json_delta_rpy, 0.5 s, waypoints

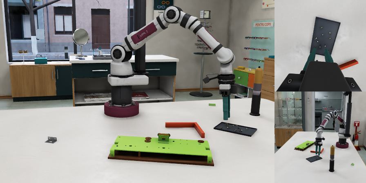R 302 391 49, 5 6 -100, 74 -67 0, 29. Camera 1318 -231 385, -95 22 -20, 23 97 1

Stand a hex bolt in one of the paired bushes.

{"arm": {"position": {"x": -0.2, "y": 0.5, "z": -6.6}, "rotation": {"roll": 0.1, "pitch": -0.2, "yaw": 0.2}, "grip": 0.15}}
